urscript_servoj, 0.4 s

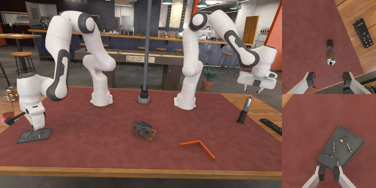R joints -18 21 -10 137 8 16 6, 511 -615 80, 8 -6 -99, -65 -76 0, 17. L joints -52 -18 -6 150 -3 48 94, 273 708 257, -1 0 -100, 50 87 0, 55. Camera 1167 -93 597, -91 5 -41, 3 100 6
servoj([-0.3136, 0.3624, -0.1760, 2.3974, 0.1408, 0.2842, 0.1007]) # right
rq_move(202) # right
servoj([-0.9114, -0.3169, -0.1096, 2.6212, -0.0524, 0.8365, 1.6384]) # left
rq_move(81) # left

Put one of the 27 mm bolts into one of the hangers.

servoj([-0.3708, 0.4551, -0.1503, 2.3406, 0.1679, 0.2353, 0.0464]) # right
